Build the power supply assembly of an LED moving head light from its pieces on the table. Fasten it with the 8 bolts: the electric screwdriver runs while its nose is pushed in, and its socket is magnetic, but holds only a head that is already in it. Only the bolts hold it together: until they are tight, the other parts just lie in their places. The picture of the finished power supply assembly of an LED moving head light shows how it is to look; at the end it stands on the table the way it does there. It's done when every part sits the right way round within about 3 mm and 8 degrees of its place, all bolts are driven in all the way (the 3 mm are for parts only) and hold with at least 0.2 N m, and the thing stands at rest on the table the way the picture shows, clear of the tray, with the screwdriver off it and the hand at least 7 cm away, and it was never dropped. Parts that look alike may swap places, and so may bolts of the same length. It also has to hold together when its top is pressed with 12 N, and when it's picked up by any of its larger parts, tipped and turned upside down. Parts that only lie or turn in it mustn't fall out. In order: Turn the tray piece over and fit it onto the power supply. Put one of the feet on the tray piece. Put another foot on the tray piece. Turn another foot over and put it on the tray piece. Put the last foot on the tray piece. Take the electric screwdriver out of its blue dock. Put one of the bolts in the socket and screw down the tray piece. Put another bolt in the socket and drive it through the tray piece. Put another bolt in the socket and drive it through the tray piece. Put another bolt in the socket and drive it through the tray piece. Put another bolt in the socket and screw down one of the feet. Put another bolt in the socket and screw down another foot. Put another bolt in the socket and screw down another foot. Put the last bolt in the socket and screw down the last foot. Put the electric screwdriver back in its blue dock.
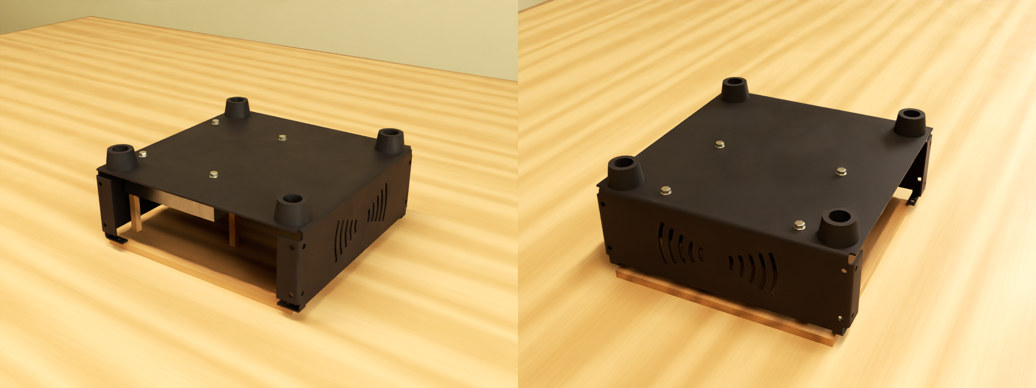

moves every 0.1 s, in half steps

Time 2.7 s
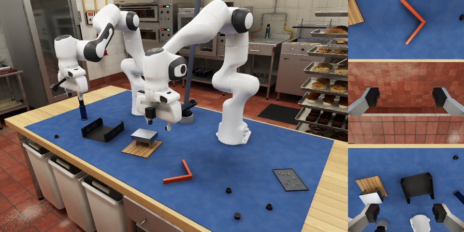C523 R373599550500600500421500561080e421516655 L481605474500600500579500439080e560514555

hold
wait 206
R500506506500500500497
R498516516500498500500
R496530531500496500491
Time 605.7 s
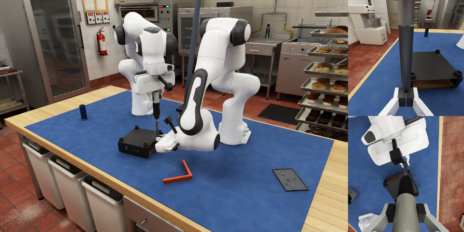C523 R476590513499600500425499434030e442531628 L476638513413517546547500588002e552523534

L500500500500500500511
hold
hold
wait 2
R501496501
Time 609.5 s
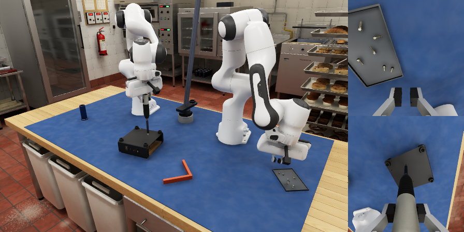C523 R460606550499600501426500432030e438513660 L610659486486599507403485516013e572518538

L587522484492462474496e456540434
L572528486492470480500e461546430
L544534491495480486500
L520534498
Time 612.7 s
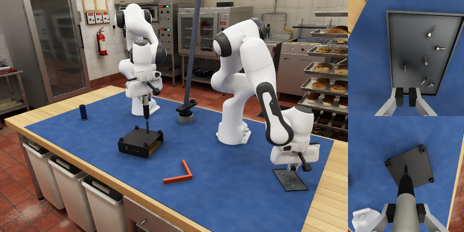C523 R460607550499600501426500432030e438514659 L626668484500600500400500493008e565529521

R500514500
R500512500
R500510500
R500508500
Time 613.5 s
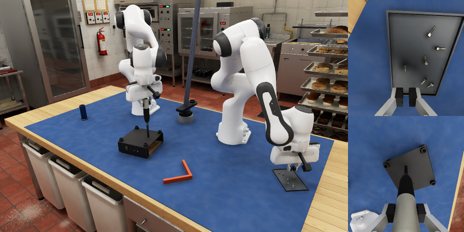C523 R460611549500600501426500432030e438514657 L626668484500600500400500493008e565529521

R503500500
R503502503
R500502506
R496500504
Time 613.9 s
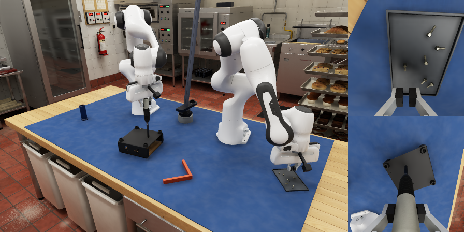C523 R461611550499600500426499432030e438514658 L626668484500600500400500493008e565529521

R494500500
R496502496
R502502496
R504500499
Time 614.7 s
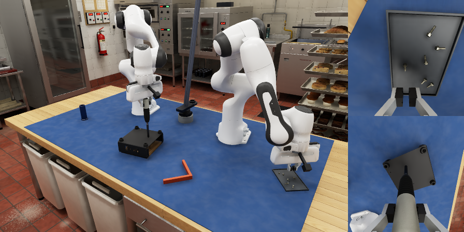C523 R461611550499600500426500432030e438514658 L626668484500600500400500493008e565529521

R497500500
hold
R501500499
hold
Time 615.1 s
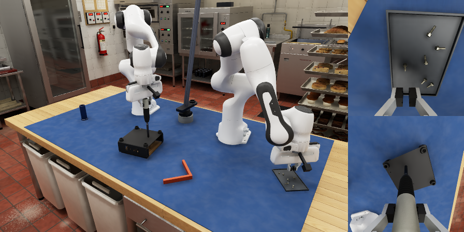C523 R460611550500600500426500432030e438514658 L626668484500600500400500493008e565529521

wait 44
R500502500
R499506501
R499508501
R500508503
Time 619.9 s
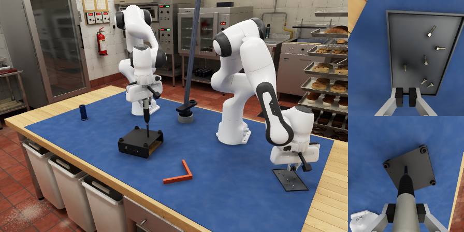C523 R460612550500600500426500432030e438514657 L626668484500600500400500493008e565529521

R500508503
hold
R500508503
hold
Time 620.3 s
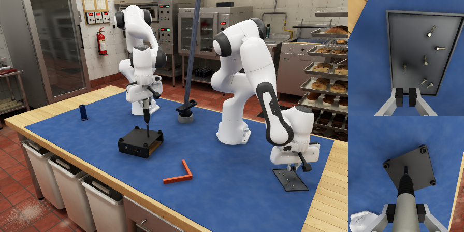C523 R460612550500600500426500432030e438514658 L626668484500600500400500493008e565529521

hold
hold
hold
R499508501
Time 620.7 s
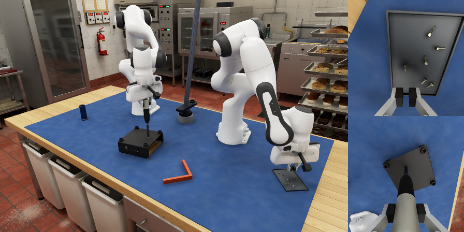C523 R460612550499600500426500432030e438514658 L626668484500600500400500493008e565529521

R499510501
hold
hold
R500510503
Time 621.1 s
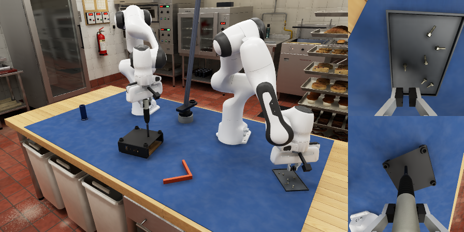C523 R460612550500600500426500432030e438514657 L626668484500600500400500493008e565529521

hold
hold
hold
hold
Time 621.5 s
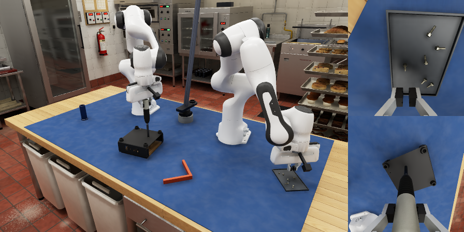C523 R460613550500600500426500432030e438514657 L626668484500600500400500493008e565529521

R499510501
hold
hold
R500510503
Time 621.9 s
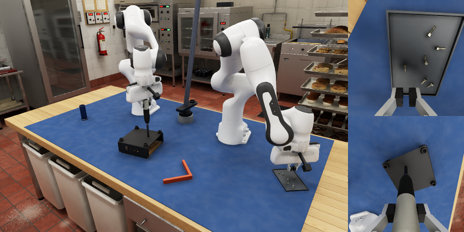C523 R460613550500600500426500432030e438514657 L626668484500600500400500493008e565529521

hold
hold
hold
hold
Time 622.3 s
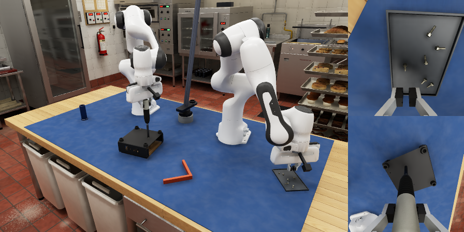C523 R460613550500600500426500432030e438514657 L626668484500600500400500493008e565529521

R500510503
hold
hold
R499510501
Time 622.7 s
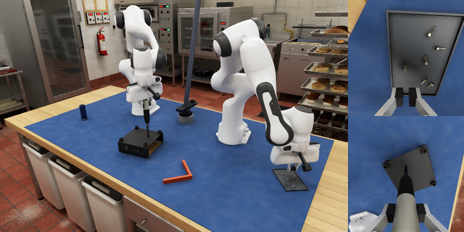C523 R460613550499600500426500432030e438514657 L626668484500600500400500493008e565529521

hold
hold
hold
R500510503 L500502497
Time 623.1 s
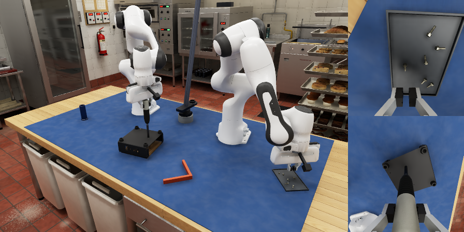C523 R460613550500600500426500432030e438514657 L626668484500600500400500493008e565529521

L503508489500498500500
L503516480500496500500
L503520480500494500500
L503520483
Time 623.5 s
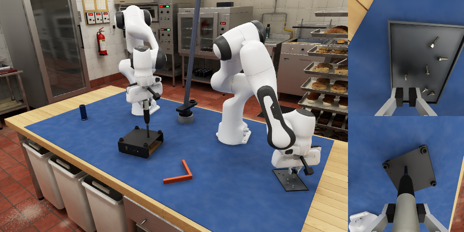C523 R460613550500600500426500432030e438514657 L626671480500600500400500490008e564532517

L503516492
R500510503 L500512497
L499506499
L500506500
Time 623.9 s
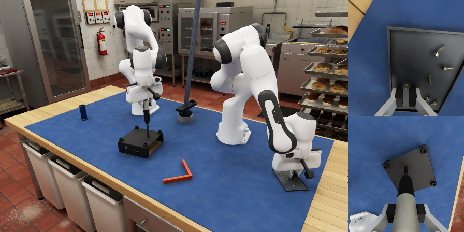C523 R460613550500600500426500432030e438514657 L626673479500600500401500490008e565534515

R499510501
L501504501
hold
L500502500
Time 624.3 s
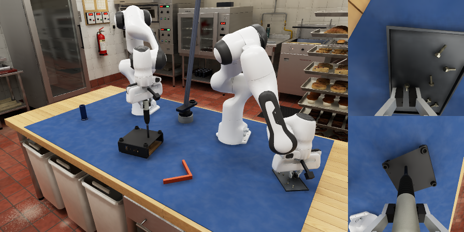C523 R460614550500600500426500432030e438514657 L627674480500600500401500490008e565535514

R500510503
L500502500500500500492
hold
hold
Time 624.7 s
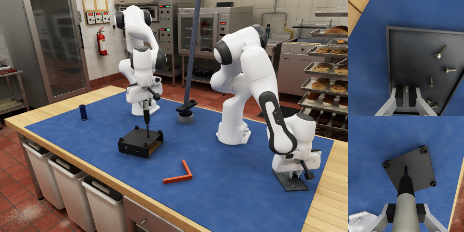C523 R460614550500600500427500432030e438514657 L626674479500600500401500490004e565535514

hold
hold
hold
hold
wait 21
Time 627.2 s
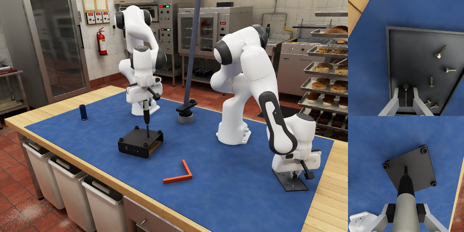C523 R460614550500600500426500432030e438514657 L626674479500600500401500490002e565535514

hold
hold
hold
hold
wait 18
